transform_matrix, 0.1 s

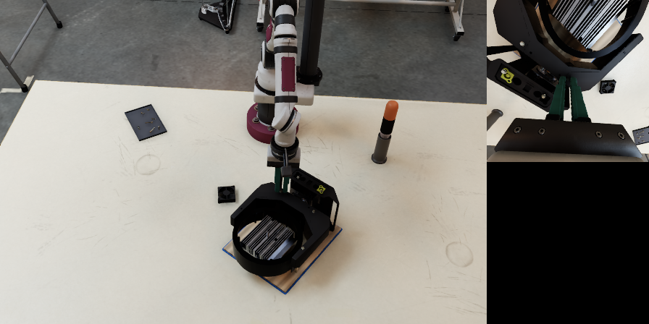R 374 39 133, 0 0 -100, 1 -100 0, 9. Camera 1338 30 1267, -68 -6 -73, -9 100 0
matrix: 1.000 0.013 0.001 0.374 0.013 -1.000 -0.003 0.039 0.001 0.003 -1.000 0.133; gripper: 0.009

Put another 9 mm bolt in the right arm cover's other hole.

matrix: 1.000 -0.013 -0.008 0.369 -0.013 -1.000 -0.004 0.029 -0.008 0.004 -1.000 0.145; gripper: 0.010
